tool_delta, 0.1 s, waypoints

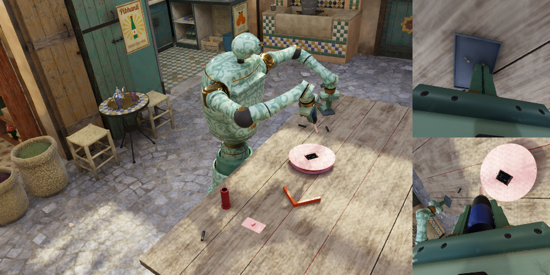R 420 879 1478, 31 87 37, -55 49 -67, 37. L 676 1158 2028, 0 100 0, 100 0 4, 2. Base. Camera 1173, -6 54 84, 99 11 0

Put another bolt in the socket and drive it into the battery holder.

R500500499499500500483 L498498490500500500498 B500500500
